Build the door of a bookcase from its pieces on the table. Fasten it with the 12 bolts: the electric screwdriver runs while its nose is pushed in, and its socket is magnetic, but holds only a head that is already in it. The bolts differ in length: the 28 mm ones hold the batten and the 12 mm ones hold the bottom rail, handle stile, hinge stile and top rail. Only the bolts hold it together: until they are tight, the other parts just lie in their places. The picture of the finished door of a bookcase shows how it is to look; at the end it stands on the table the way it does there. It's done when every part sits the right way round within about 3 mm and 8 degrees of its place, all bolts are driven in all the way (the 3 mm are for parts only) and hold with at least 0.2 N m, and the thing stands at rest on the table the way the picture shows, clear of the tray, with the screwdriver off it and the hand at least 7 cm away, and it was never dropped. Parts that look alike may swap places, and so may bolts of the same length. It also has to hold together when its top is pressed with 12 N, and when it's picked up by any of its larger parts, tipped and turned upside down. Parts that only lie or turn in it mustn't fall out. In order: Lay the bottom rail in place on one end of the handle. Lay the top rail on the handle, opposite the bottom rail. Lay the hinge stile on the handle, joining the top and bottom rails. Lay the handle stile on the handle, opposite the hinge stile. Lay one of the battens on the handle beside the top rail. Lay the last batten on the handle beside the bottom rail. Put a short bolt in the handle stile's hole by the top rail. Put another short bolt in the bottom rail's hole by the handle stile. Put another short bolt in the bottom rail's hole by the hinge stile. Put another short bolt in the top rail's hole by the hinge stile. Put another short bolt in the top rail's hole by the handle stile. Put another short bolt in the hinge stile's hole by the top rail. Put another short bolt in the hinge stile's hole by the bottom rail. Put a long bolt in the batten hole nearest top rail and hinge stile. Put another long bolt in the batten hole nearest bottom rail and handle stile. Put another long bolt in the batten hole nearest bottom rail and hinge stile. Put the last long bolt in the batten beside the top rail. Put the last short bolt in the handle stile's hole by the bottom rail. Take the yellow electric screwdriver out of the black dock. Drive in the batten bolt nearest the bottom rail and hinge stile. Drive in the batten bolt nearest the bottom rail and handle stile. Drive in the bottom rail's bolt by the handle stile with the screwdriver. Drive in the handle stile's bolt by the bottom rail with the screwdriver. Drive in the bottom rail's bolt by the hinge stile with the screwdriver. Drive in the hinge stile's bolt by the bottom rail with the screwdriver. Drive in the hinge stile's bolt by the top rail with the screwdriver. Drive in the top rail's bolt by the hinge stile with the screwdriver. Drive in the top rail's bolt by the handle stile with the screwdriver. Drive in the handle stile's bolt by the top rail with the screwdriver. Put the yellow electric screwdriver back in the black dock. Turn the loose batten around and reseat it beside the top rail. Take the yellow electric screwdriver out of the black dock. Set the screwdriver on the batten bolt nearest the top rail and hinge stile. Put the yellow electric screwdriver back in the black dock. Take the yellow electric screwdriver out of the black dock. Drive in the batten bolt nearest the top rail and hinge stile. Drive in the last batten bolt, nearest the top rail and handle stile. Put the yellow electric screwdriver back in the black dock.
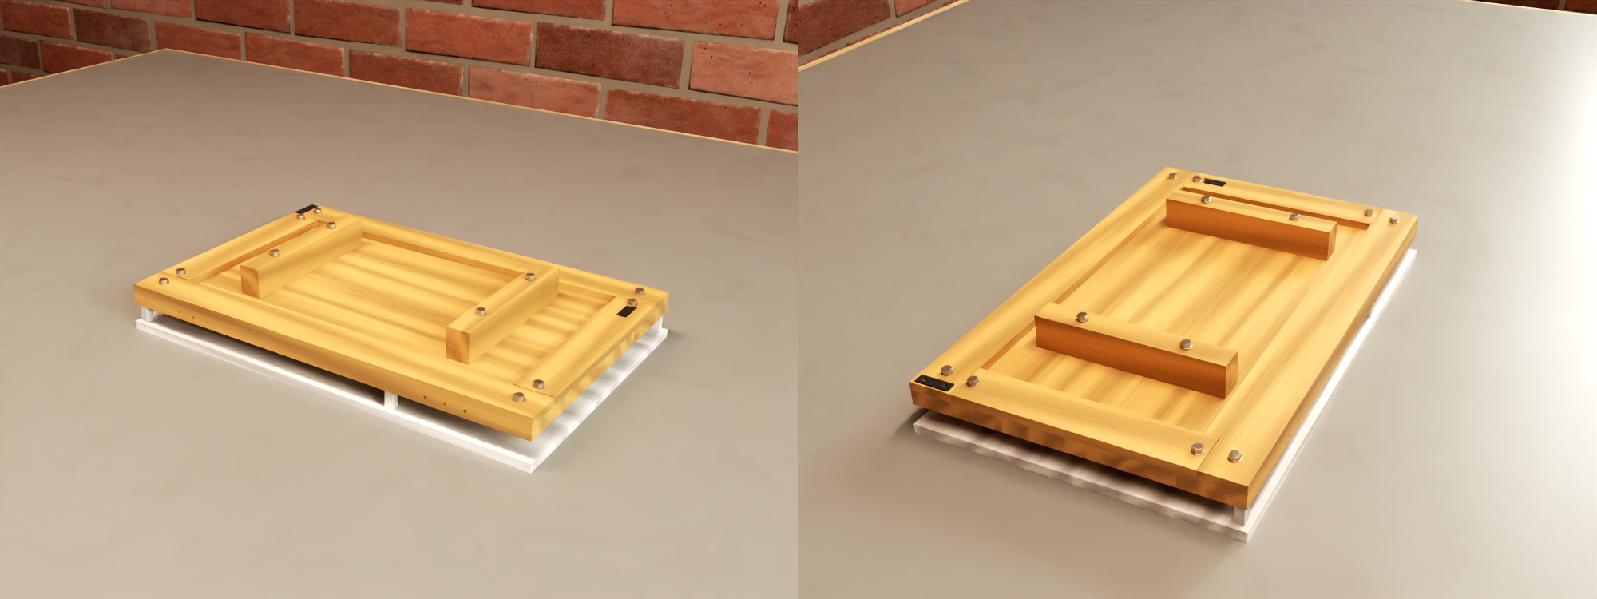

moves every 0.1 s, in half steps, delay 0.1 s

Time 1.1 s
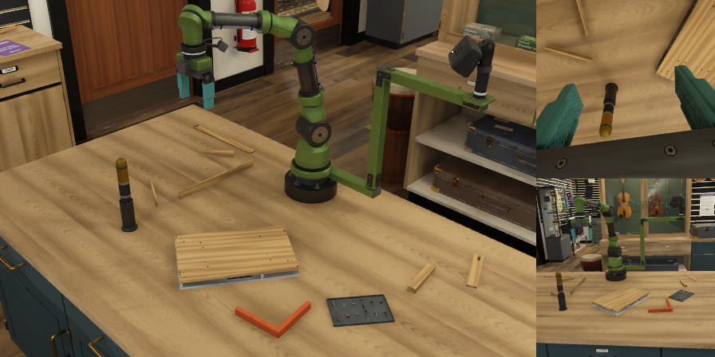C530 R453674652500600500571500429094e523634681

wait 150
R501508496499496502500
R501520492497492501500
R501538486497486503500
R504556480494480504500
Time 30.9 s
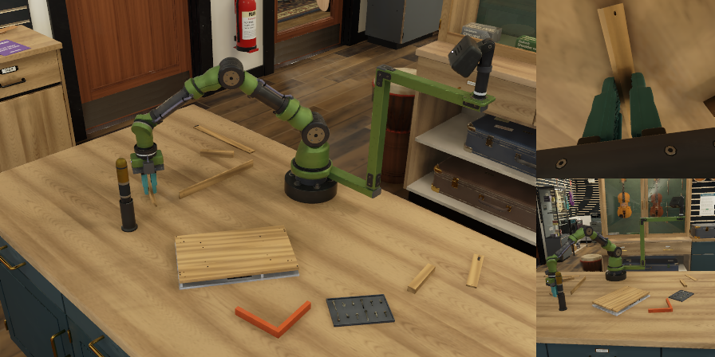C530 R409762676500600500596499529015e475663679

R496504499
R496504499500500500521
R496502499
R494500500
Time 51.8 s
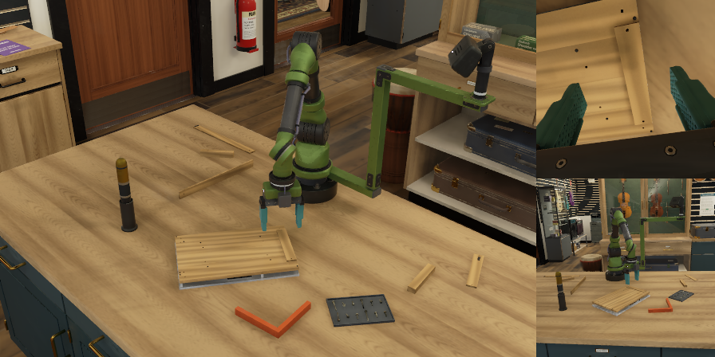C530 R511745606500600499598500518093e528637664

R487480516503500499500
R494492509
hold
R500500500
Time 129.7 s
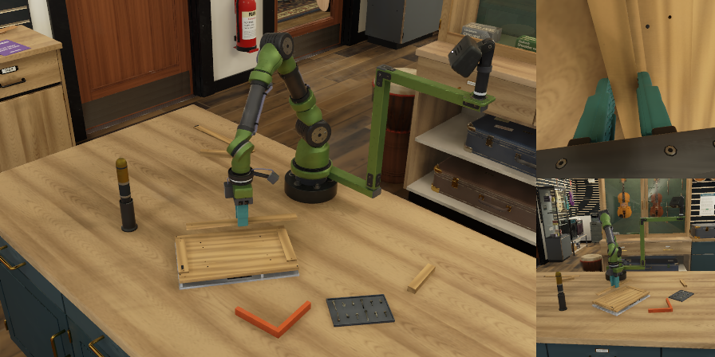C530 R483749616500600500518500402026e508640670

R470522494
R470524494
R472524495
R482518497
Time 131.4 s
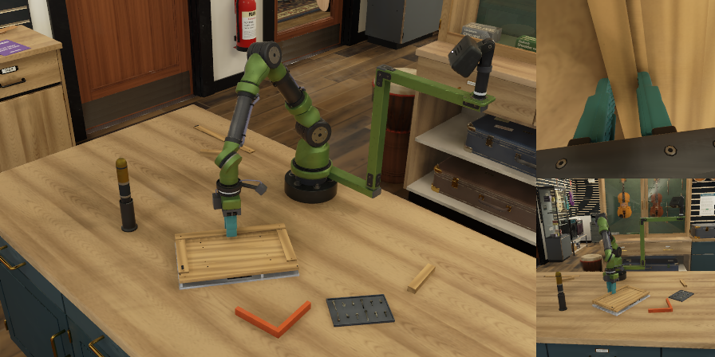C530 R476757615500600500519500402026e499645666

R500504500
R500504500
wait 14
R500504500500500500515
R500504500500500500508
hold
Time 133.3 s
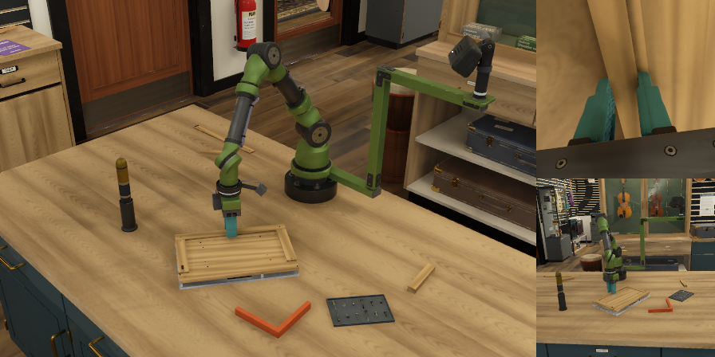C530 R476757615500600500519500402026e499646666

hold
R501500498
R501496496
R501490498
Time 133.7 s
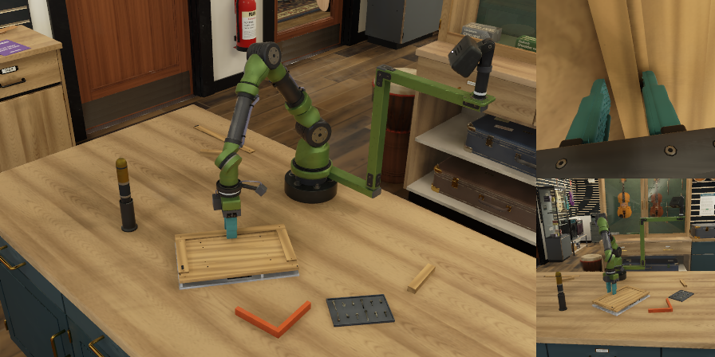C530 R476758615500600500519500402034e499646666

R500482500
R501474498500504500507
R505470493500510500500
R509468488500516500520
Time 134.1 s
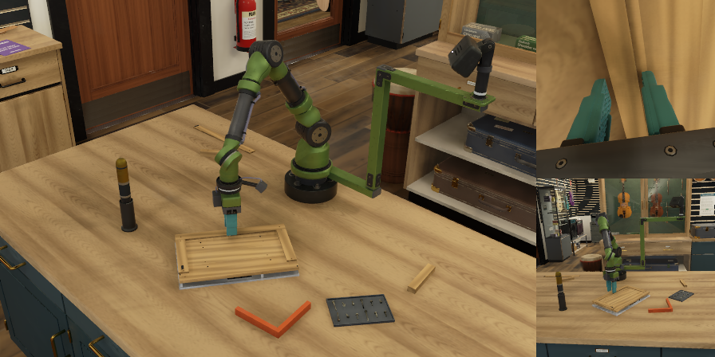C530 R476754615500600500518500402034e501644667

R513468484500524500500
R517468479500530500516
R520468478500534500500
R520468476500536500516e515494500
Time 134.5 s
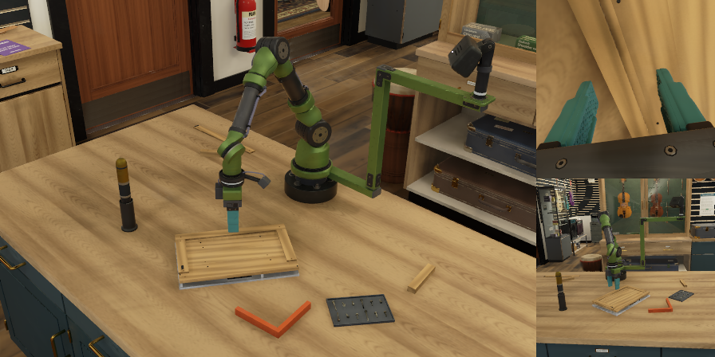C530 R479747611500600500501500400068e505642667

R519468475500538500500
R519468475500536500509
R519468473500536500500
R519470475500536500500
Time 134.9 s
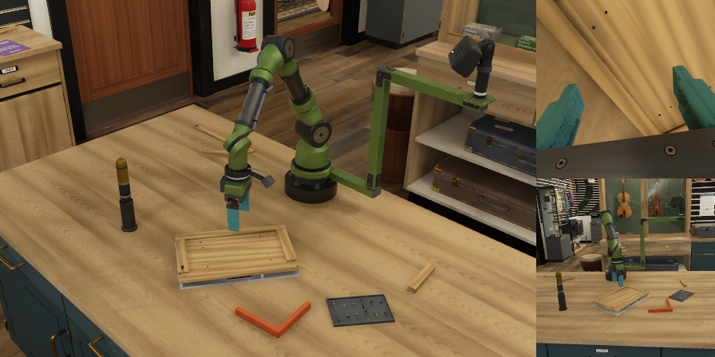C530 R483740606500600500474500404092e509641666

R518470477500534500500
R514474480500530500500
R512478481500524500500
R509486488500516500500
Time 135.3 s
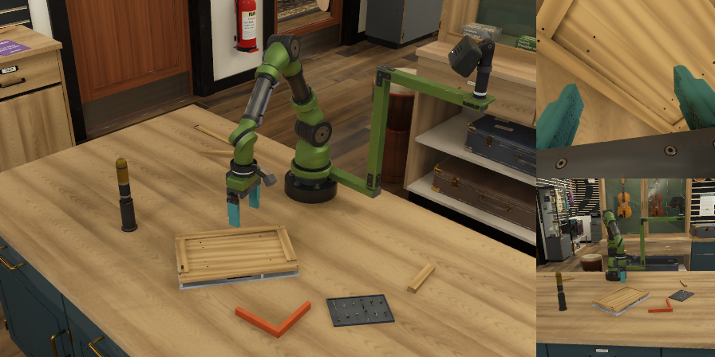C530 R487734601500600500450500413092e512640665

R504494495
hold
hold
hold
hold
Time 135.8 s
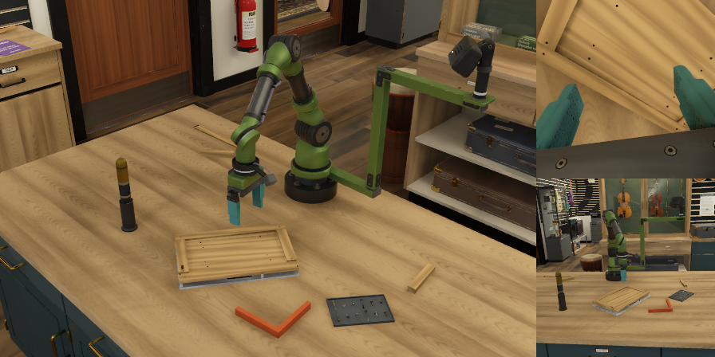C530 R488732599500600500444500417092e513640664

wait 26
R499500502500502500500
R497498512
R494496526500504500500
R490494546500506500500
R487490564500508500500
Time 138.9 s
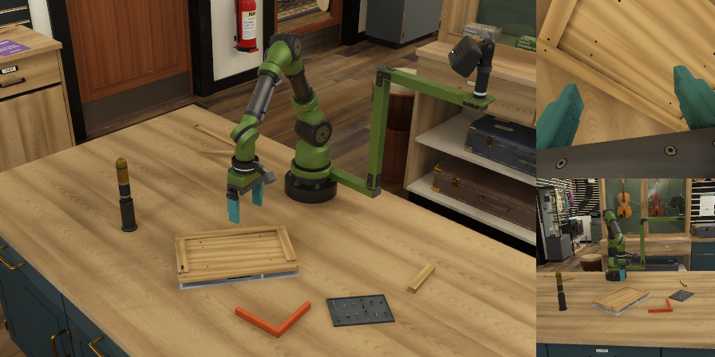C530 R487731602500600500443500418092e514639666

R484488582500510500500
R481488591500510500500
R481488596500512500500
R482490598500512500500
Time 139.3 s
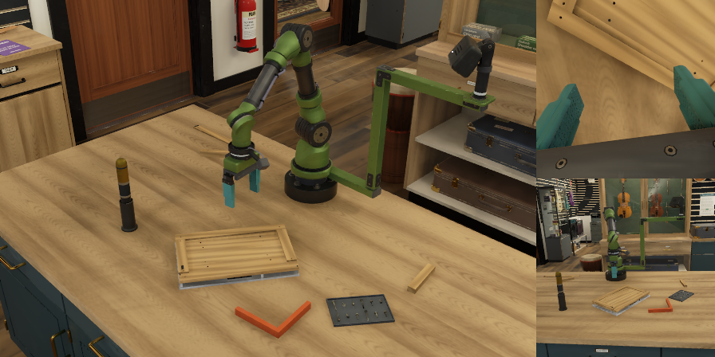C530 R484729619500600500437499422092e523635676

R480490598501512498500
R478490597503512499500
R480490598502512501500
R480488598502512501500
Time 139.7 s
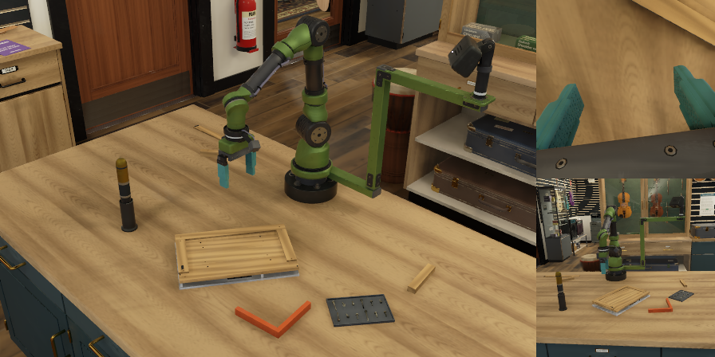C530 R480727640500600499431499428092e533633683

R478488597503512499500
R478488597501512498500
R480490598500512500500
R480490598502512501500
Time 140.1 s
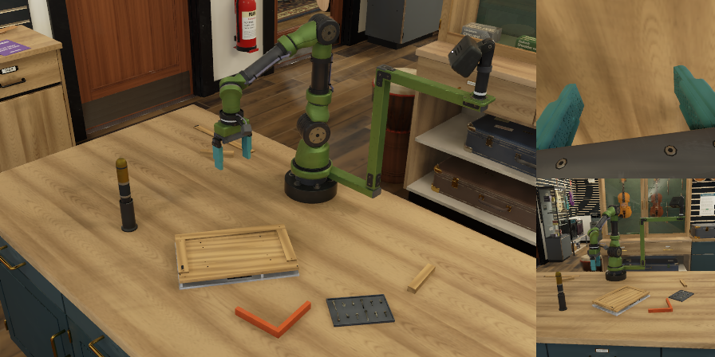C530 R475724661500600499424500435092e541633686

R480490598502512501500
R480490598502512501500
R480488598502512501500
R479488595503512499500
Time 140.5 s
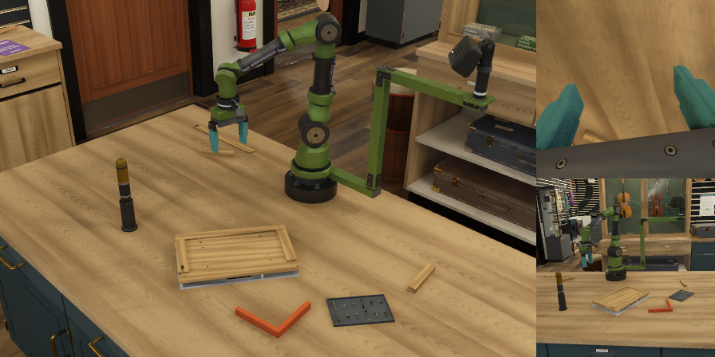C530 R471722682499600499419499442092e543633687

R478488597501512498500
R477488596500512500500
R478488597502512501500
R480490598502510501500
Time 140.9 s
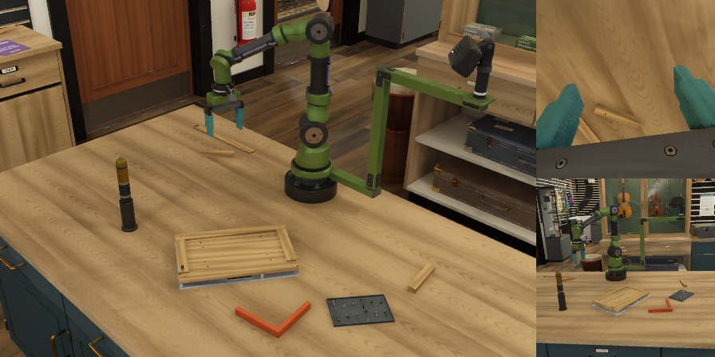C530 R467719703500600499414500449092e537633688

R480488600502510501500
R480488598502512501500
R480490593500512500500
R483490586500512500500
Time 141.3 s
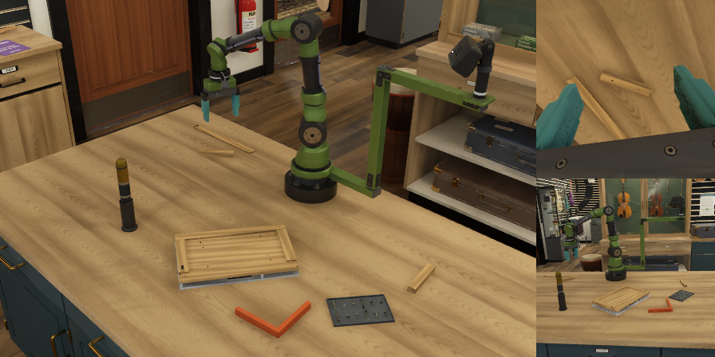C530 R463717724500600500410500457092e528634690

R484492571502510501500e453510509
R487494553502506501500
R493496529
hold
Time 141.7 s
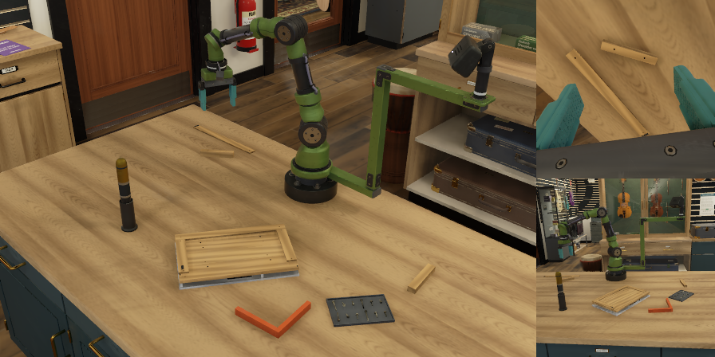C530 R459715739500600500407500463092e517636693

hold
hold
hold
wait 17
R500506504
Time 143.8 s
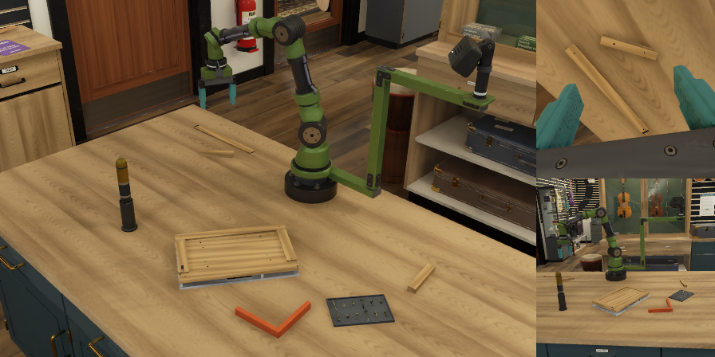C530 R459715741500600500407500463092e517636693

R500514511500496500487
R499526523500492500500e473508502
R499540534500488500472
R500554548500482500500e444520510
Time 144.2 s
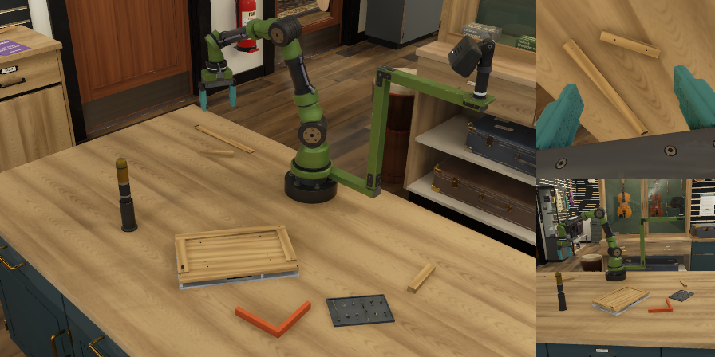C530 R459719744500600500409500459087e514637693

R502566559500480500471e430530513
R501570563500478500500e421540516
R502572565500478500491e420548522
R501574567502478501500e424554528
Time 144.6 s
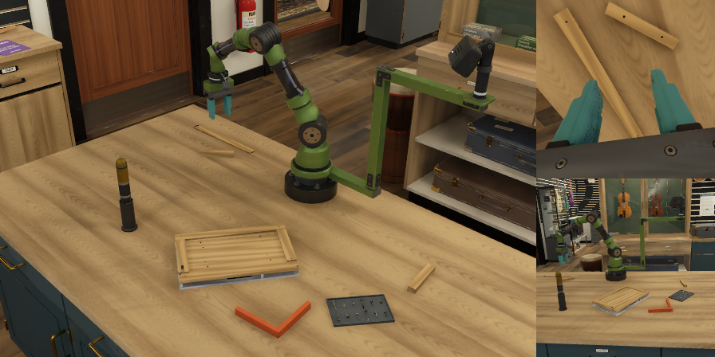C530 R459733757500600499416500446044e499643696

R499574566502478501500e428562534
R499572562500478500500e433566533
R501568556500480500500e440570532
R501564546502484501500e449566525
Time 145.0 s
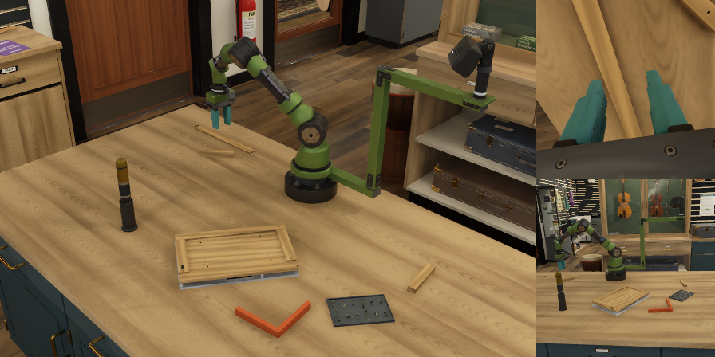C530 R460749771501600499426500433042e483656704

R497556533502488501503e458560518
R498546521e470546512
R499534508e479532504
R501520503499500502496
